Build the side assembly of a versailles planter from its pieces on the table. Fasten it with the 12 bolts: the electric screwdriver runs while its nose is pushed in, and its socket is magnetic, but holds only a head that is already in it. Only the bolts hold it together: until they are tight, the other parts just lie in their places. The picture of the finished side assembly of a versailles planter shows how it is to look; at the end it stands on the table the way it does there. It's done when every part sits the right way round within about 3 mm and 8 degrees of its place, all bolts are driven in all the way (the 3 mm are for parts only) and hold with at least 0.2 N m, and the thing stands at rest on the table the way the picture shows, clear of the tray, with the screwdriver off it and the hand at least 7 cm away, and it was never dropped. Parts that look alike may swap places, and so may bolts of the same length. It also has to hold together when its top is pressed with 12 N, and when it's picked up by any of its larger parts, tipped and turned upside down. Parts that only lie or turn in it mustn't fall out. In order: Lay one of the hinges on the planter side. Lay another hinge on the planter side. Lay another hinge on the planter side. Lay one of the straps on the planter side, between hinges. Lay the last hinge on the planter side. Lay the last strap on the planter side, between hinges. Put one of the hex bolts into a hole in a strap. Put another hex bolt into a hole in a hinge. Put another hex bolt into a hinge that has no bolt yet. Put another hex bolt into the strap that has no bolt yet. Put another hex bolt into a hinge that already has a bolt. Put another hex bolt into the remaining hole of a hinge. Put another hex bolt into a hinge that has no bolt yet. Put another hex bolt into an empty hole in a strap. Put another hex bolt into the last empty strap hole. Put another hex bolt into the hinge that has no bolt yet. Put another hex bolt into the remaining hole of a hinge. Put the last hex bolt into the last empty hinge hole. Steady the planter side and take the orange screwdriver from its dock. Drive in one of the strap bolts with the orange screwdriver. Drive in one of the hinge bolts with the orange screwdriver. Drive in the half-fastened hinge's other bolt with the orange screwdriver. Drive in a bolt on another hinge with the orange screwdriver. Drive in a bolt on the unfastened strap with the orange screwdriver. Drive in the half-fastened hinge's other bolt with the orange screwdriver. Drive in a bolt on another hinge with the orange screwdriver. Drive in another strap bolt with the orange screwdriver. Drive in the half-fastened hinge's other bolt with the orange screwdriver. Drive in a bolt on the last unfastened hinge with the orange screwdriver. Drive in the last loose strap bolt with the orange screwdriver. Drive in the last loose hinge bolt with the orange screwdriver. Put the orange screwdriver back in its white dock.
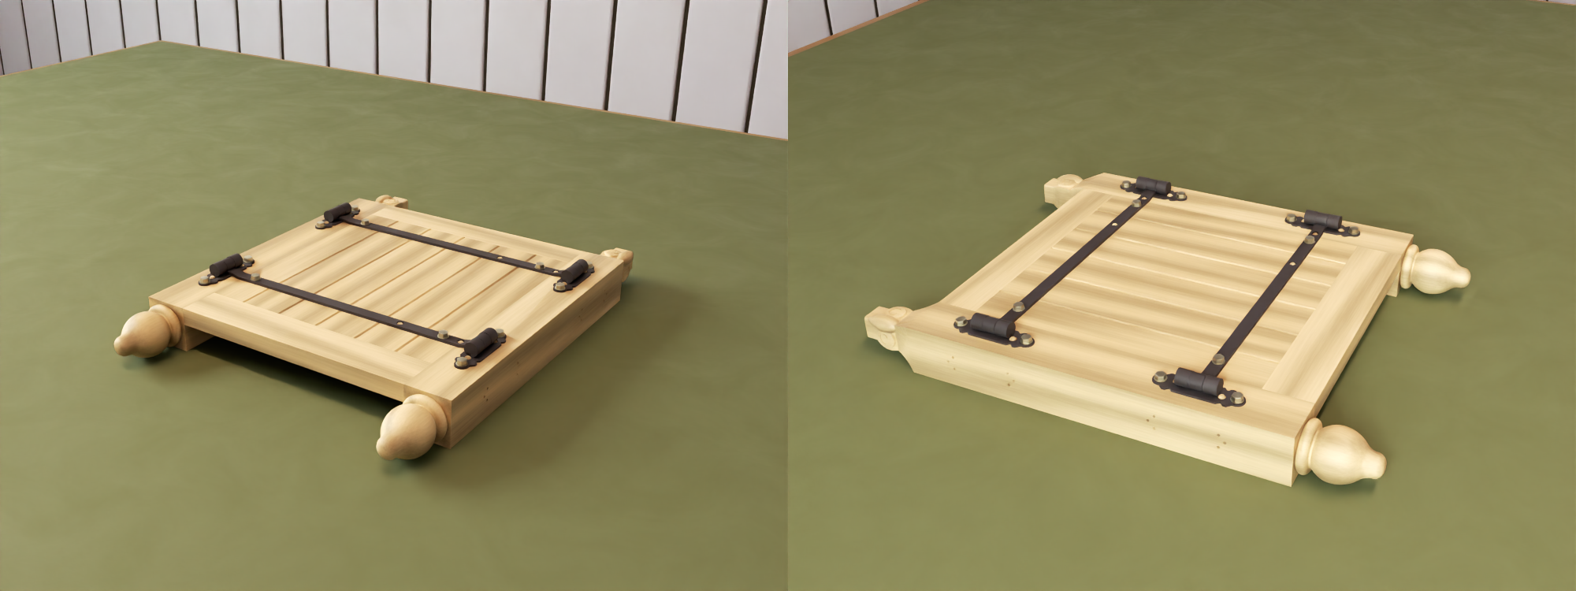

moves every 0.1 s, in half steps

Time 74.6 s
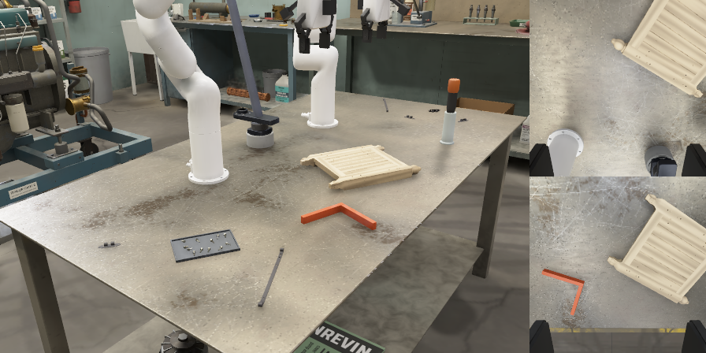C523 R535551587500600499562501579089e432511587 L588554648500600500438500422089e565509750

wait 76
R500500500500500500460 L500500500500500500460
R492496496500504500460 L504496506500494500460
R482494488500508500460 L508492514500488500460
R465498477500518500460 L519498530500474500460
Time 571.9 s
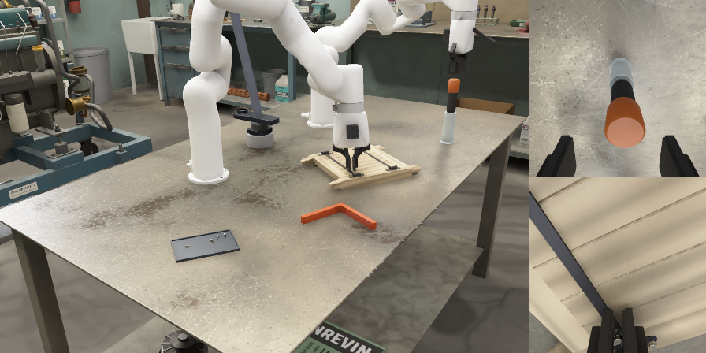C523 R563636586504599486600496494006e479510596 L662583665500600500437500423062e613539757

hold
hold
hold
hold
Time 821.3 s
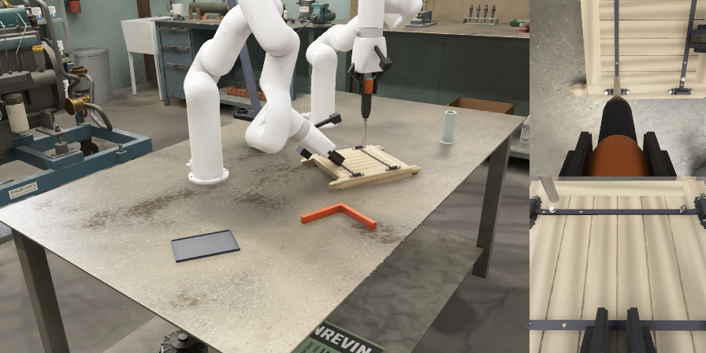C523 R554635599570566527536500407014e502524604 L580589627500600498406499465037e613533729

hold
hold
hold
hold
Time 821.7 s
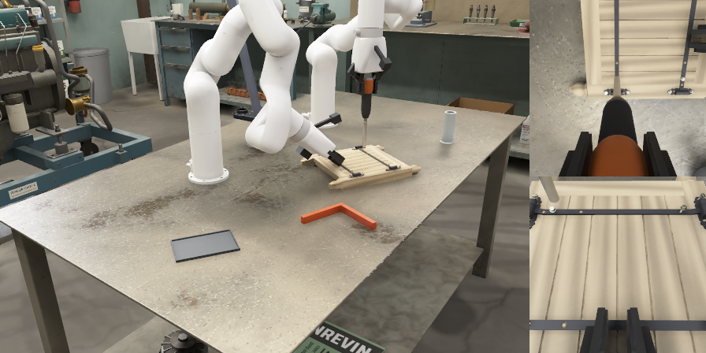C523 R554635599570566527536500407014e502524604 L580589627500600498406499465037e613533729

hold
hold
hold
hold
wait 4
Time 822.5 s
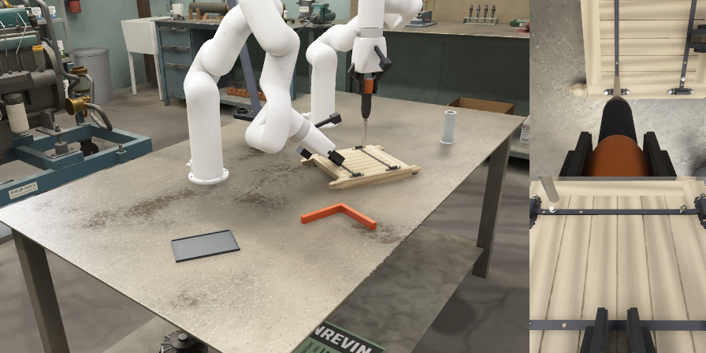C523 R554635599570566527536500407014e502524604 L580589627500600498406499465037e613533729

hold
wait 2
L496502504
L494504506
L494508508
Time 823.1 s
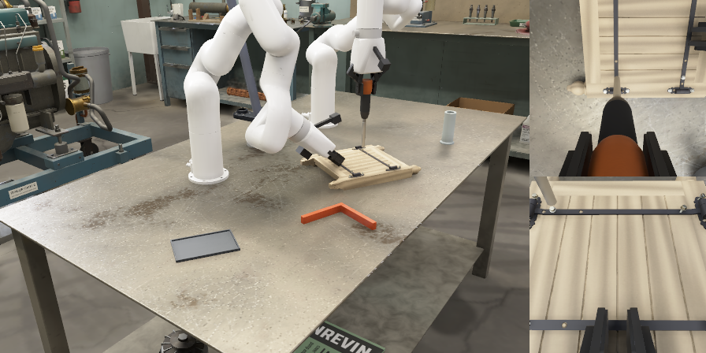C523 R554635599570566527536500407014e502524604 L579589628500600499406499465037e613533729

L494506504e506508502
L496506502
L500504500
L502506500
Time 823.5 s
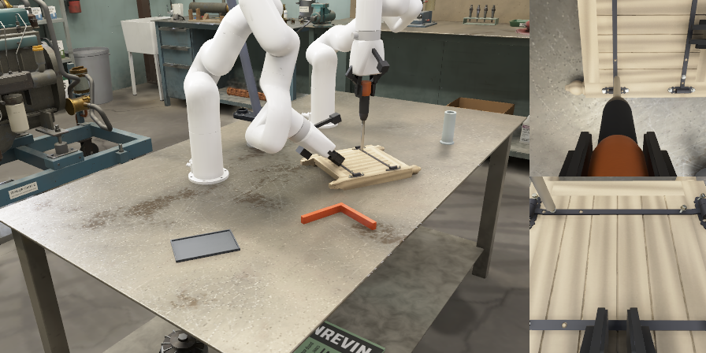C523 R554635599570566527536500407014e502524604 L578591628500600498406499465037e614534729

hold
L502504502
L504504502
L506502502
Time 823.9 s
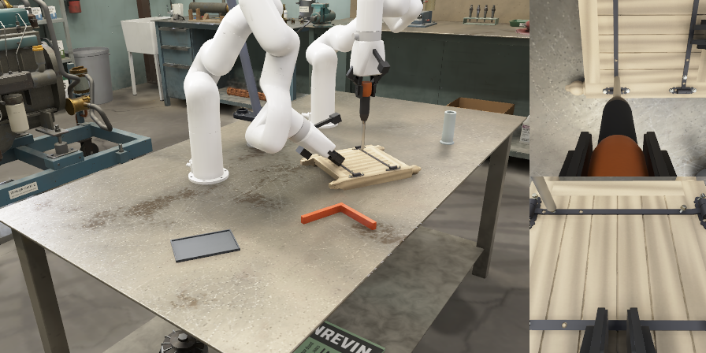C523 R554635599570566527536500407014e502524604 L579591629499600499406499465037e615534730

L506500502
hold
L502496500500500498500
L500496500
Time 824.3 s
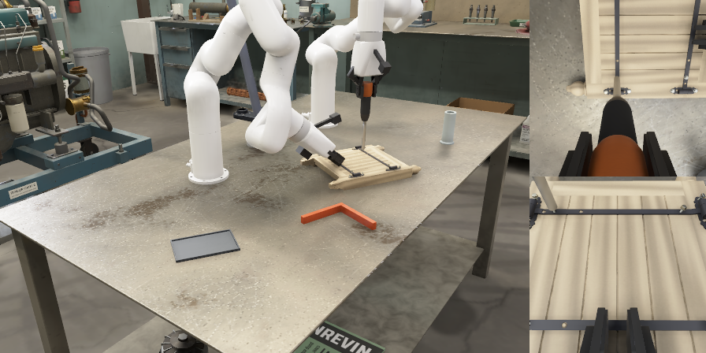C523 R554635599570566527536500407014e502524604 L579591629499600498406498465037e615535730

hold
L500496500
hold
L500496498
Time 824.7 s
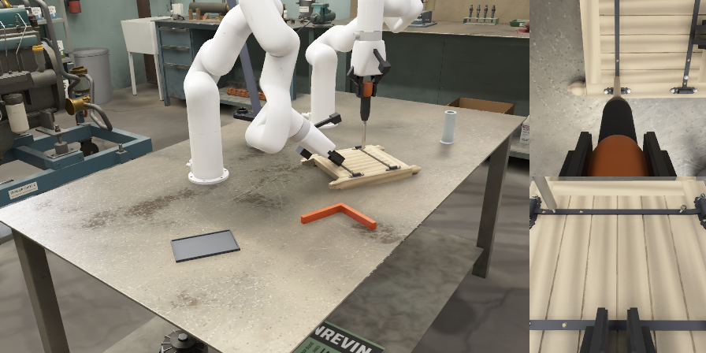C523 R554635599570566527536500407014e502524604 L579591629499600498406499465037e615534730

hold
hold
L498502500
hold
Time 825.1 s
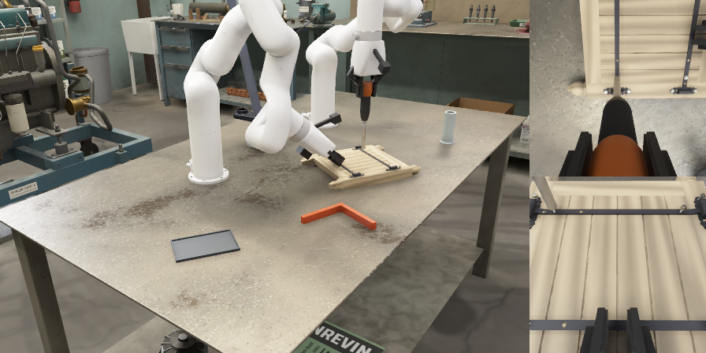C523 R554635599570566527536500407014e502524604 L579591629500600498406499465037e614534730

hold
hold
hold
hold
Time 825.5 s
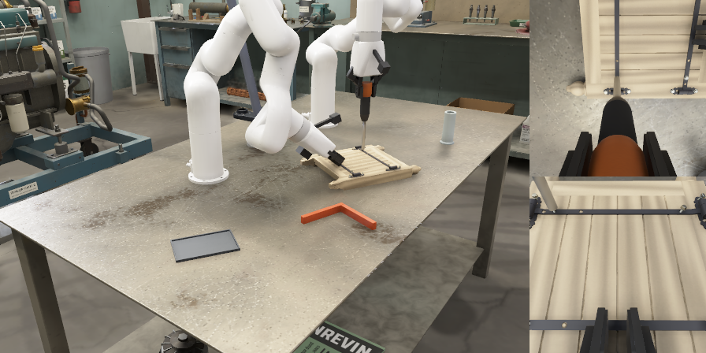C523 R554635599570566527536500407014e502524604 L579592629500600498406499465037e614534730

hold
hold
hold
hold
